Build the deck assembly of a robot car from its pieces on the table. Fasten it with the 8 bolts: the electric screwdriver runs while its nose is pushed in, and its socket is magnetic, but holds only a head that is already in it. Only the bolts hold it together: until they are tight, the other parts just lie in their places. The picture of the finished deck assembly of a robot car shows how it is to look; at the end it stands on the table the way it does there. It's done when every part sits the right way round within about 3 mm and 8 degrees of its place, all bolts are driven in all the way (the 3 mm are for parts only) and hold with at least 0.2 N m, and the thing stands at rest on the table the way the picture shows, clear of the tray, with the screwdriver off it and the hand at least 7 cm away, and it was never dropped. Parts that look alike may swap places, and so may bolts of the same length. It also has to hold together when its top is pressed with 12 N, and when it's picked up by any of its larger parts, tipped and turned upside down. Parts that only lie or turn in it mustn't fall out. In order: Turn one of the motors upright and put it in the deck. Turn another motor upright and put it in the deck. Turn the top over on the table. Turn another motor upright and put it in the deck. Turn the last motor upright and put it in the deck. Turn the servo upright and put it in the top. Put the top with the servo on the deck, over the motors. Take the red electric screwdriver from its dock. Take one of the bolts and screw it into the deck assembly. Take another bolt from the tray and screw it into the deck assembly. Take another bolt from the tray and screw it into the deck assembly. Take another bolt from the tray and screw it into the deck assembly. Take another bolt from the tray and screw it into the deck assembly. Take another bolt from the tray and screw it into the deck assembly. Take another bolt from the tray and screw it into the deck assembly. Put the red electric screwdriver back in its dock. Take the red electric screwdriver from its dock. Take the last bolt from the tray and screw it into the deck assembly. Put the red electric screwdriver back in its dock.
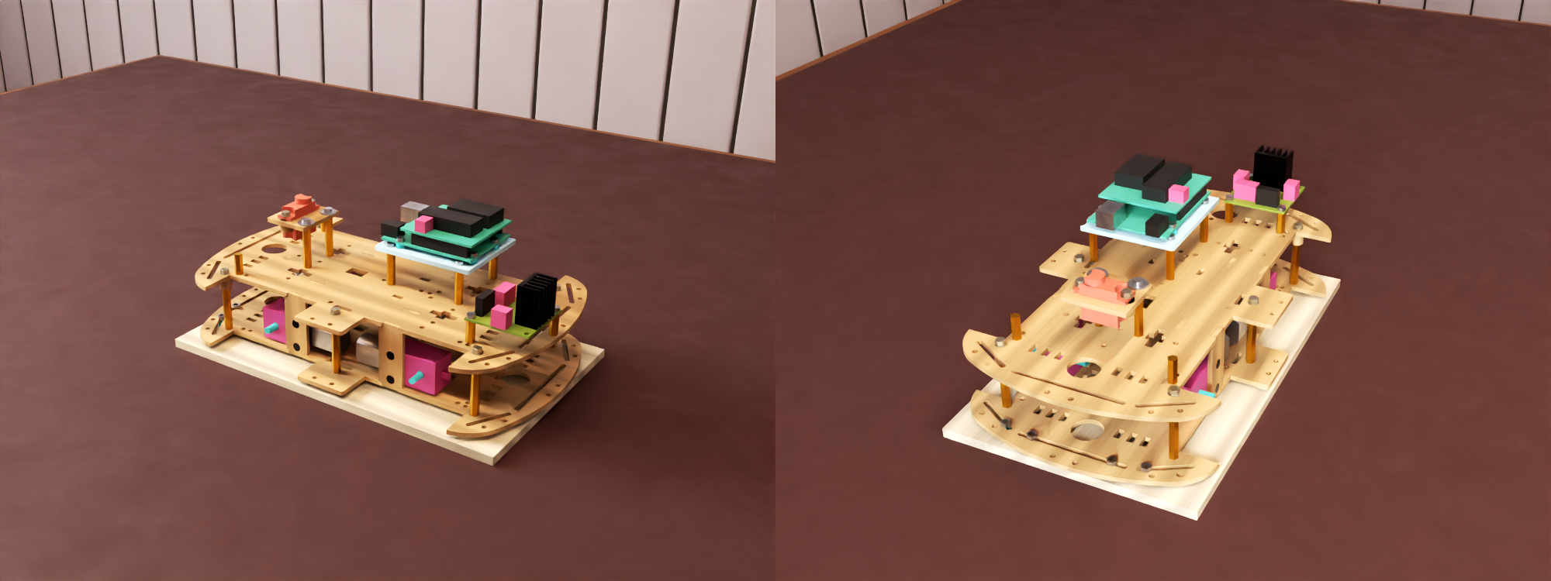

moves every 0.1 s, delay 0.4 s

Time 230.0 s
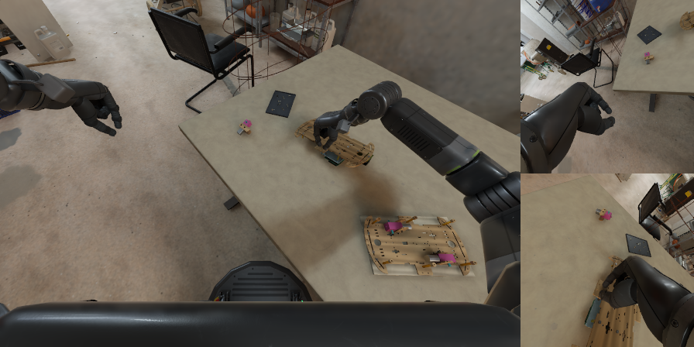C558 R550629360508599488433514573000t515536625i516557625m506544574r490540566l479539560e611583288 L419582333500600499483499402000t515464624i516442625m506457574r490460566l479461559e365556252 E500555

R492508494501503494500
R493508495500504494500t500500499
R493508495502504495500
R495507493506504497500
R497507492508504499500
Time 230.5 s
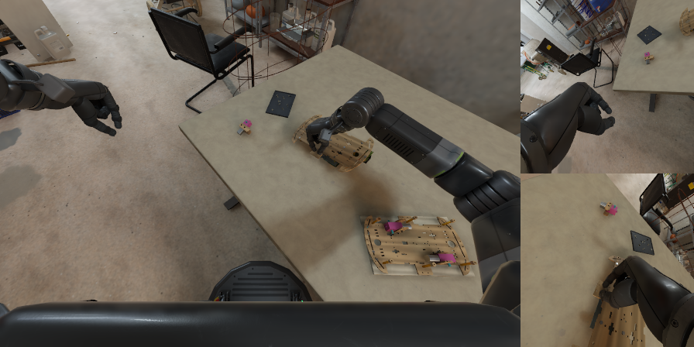C558 R546632358517598489438519576000t515536625i516557625m506544574r490540566l479539560e609584290 L419582333500600499483499402000t515464624i516442625m506457574r490460566l479461559e365556252 E500555

hold
R501501498t499497501
Rt500502500i501496499m500500499l500500499
Rt500506498i501492497m500500497r500501498l500500498
Rt499499501i499501501m501500500r500500501l500501500
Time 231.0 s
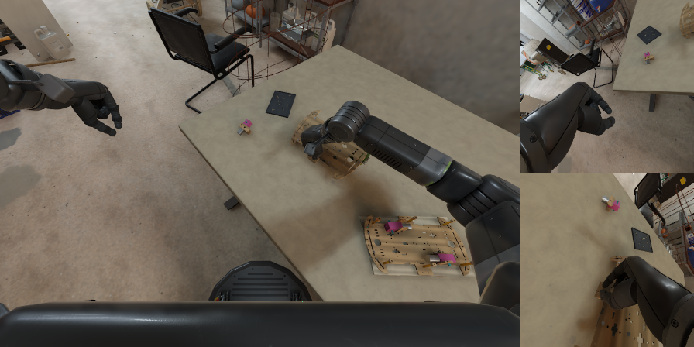C558 R543636355522597495444517581000t516537623i516557625m506544574r490540566l479539560e607587289 L419582333500600499483499402000t515464624i516442625m506457574r490460566l479461559e366556252 E500555

Ri499505501m500500501r500500501l500500501
Rt499496502l500500501
Rt499496501
hold
Rt498496501
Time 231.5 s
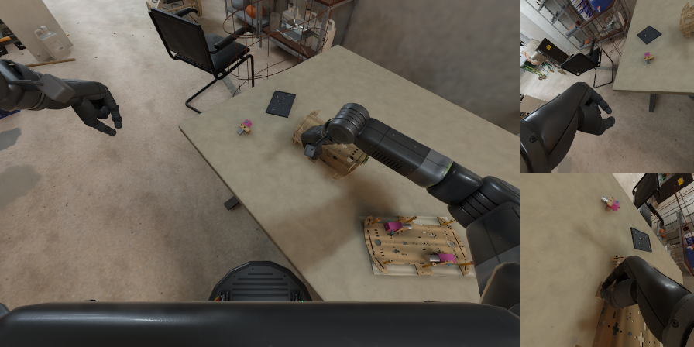C558 R543636355522597495444516582000t516539623i516555625m506544573r490540565l479539559e608588289 L419582333500600499483499402000t515464624i516442625m506457574r490460566l479461559e365556252 E500555

Rt498495501
hold
hold
Rt498496501
hold
Rt497496501
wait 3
Rt497497500
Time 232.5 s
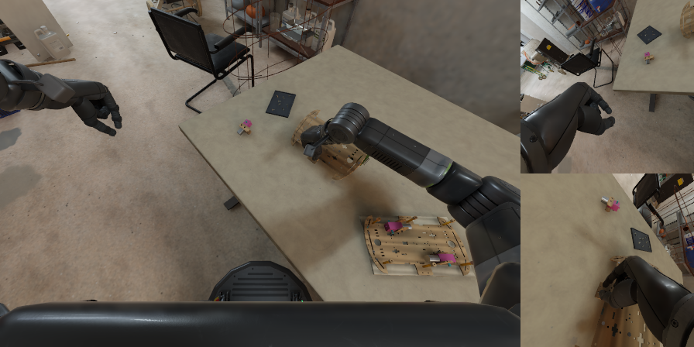C558 R543636355522597495444516582000t516536625i516557625m506544574r490540566l479539560e608588289 L419582333500600499483499402000t515464624i516442625m506457574r490460566l479461559e366556252 E500555

hold
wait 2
Rt498498501
hold
hold
Rt498498500
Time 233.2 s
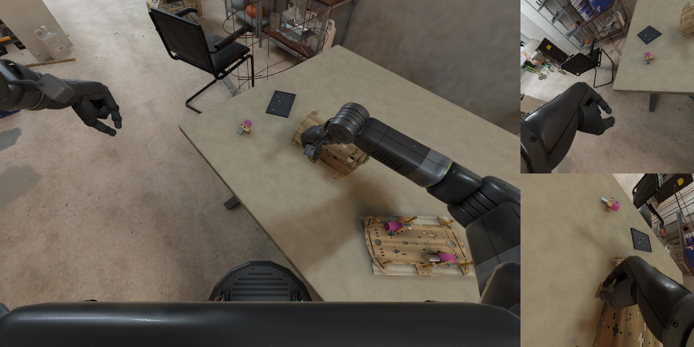C558 R543636355522597495444516582000t515536624i516557625m506544574r490540566l479539560e608588289 L419582333500600499483499402000t515464624i516442625m506457574r490460566l479461559e366556252 E500555

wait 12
Rt498499500
hold
hold
hold
hold
hold
hold
Rt499499501
hold
hold
R501502499503500501500
R501505497506501502500
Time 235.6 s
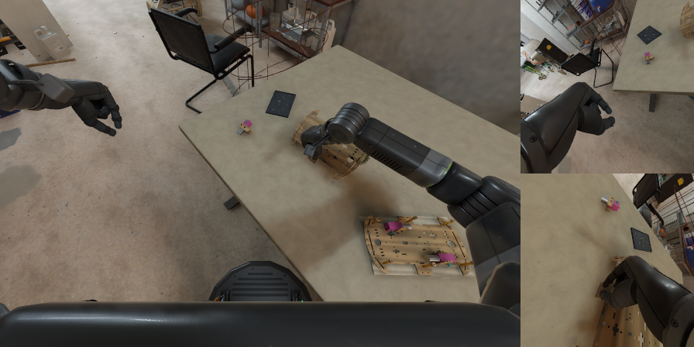C558 R543636355522597495445517582000t515536624i516557625m506544574r490540566l479539560e608588289 L419582333500600499483499402000t515464624i516442625m506457574r490460566l479461559e366556252 E500555

R501507496508501502500t498499500
R501507495508501502500
R501507495509501502500
R501506495509501502500t496499499
R501504497507501501500
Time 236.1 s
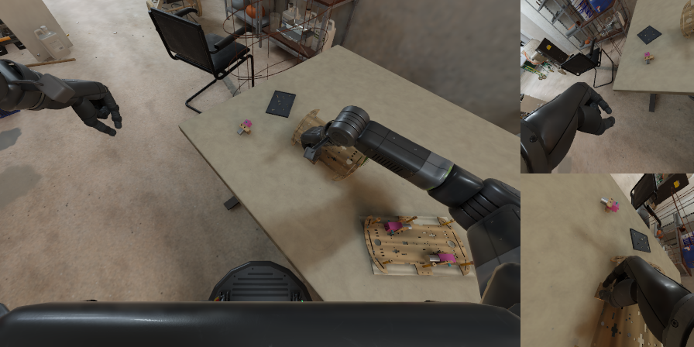C558 R542637355521598498445513582000t516536625i516557625m506544574r490540566l479539560e609588287 L419582333500600499483499402000t515464624i516442625m506457574r490460566l479461559e366556252 E500555

hold
hold
hold
hold
Rt498499501
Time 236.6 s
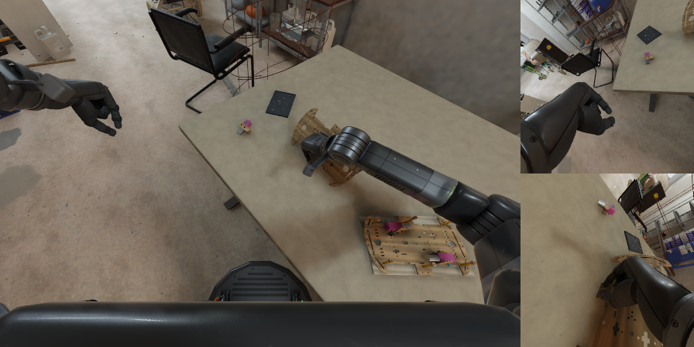C558 R542640353518598512446500584000t515537624i516557625m506544574r490540566l479539560e612592281 L419582333500600500483500402000t515464624i516442625m506457574r490460566l479461559e365556253 E500555

hold
hold
hold
hold
Rt499498500
hold
hold
hold
hold
hold
hold
Rt498498501
hold
hold
R502501500t498497501
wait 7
Rt499497500
hold
hold
Rt498497500
Rt498497500
hold
hold
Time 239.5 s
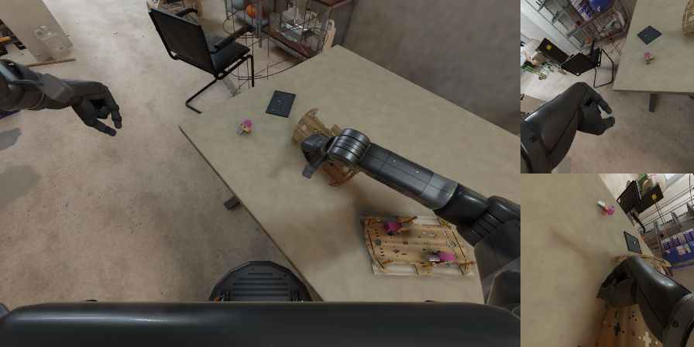C558 R542640353518598512446499584000t515536624i516557625m506544574r490540566l479539560e612592281 L419582333500600499483499402000t515464624i516442625m506457574r490460566l479461559e366556252 E500555

hold
hold
Rt497497501
hold
hold
Rt497497501
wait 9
R501499500
R499497498
R497493497t497497501
R495489497
R493482496t502502500
R492475495t503503499
R492472495e500490509
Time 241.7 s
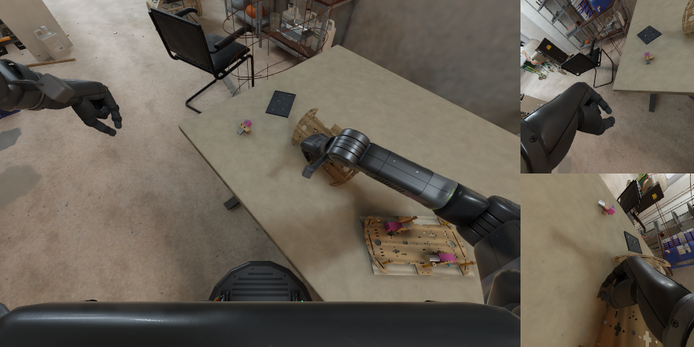C558 R542640352518598512446500584002t513534625i516557625m506544574r490540566l479539560e611592281 L419582333500600499483499402000t515464624i516442625m506457574r490460566l479461559e365556252 E500555

R494473495
R496481496
R499490498
hold
R501499500
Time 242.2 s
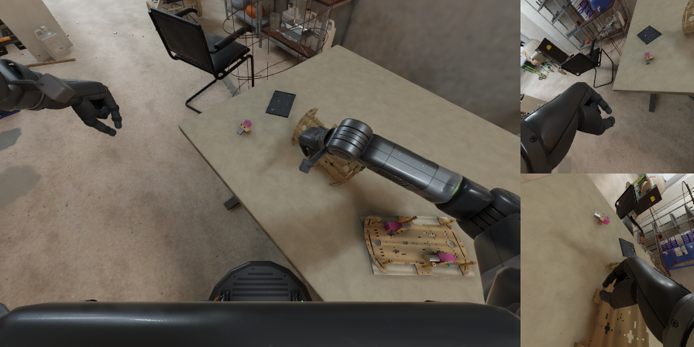C558 R538629350518598513446499584000t515536624i516557625m506544574r490540566l479539560e611590283 L419582333500600500483499402000t515464624i516442625m506457574r490460566l479461559e365556252 E500555

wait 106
R501498500t500497500i499503500
R502487500
R504474501t500497500
R505461502t500495500i499506500
R506453503t500498500i499503500
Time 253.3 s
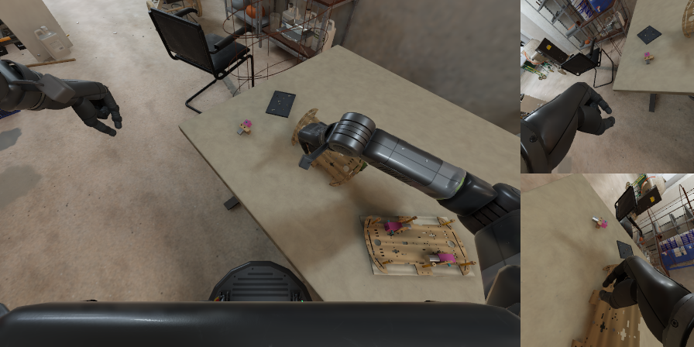C558 R537625350518598512446499584000t515536624i516557625m506544574r490540566l479539560e611588285 L419582333500600499483499402000t515464624i516442625m506457574r490460566l479461559e365556252 E500555

R513451505t500493500i499508500
R522455508499499501500t500498500i500503500
R533465511493500510500t500493500i500507500
R541475514487500520500t500498500i500502500
R548485518484500525500t500493500i499507500
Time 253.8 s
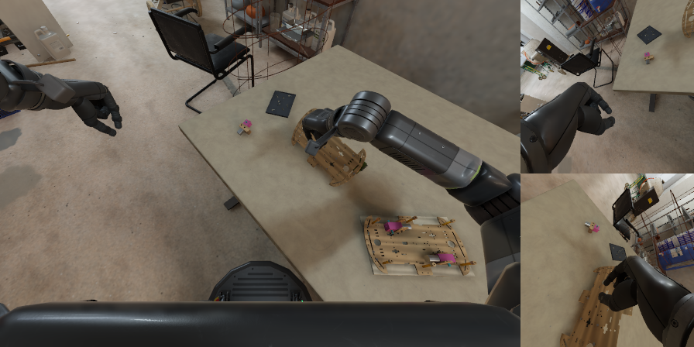C558 R539611351518598513446499584008t515531624i515562625m506544574r490540566l479539560e612582288 L419582333500600499483499402000t515464624i516442625m506457574r490460566l479461559e365556252 E500555

R550494520484500526500t500498500i499503500
R548505521483500527500t500493500i500507500
R543515520483500528500t500498500i500502500
R535528515483500528500t500493500i500506500
R527537510483500526500t501498500i500502500
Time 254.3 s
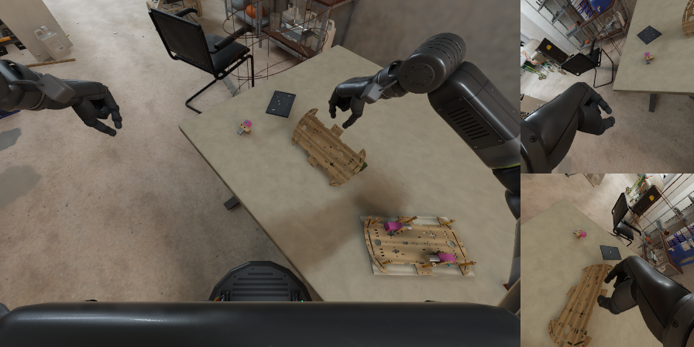C558 R555595357496600498446500584018t515524624i515569625m506544574r490540566l479539560e620574283 L419582333500600500483500402000t515464624i516442625m506457574r490460566l479461559e365556252 E500555

R518545506484500525500t501493500i500507500
R510546504485501523500t500499500i500501500
R504542502487501519500t500494500i500506500
R501531501491500514500t500490500i500510500
R500518500495500508500t500485500i500515500
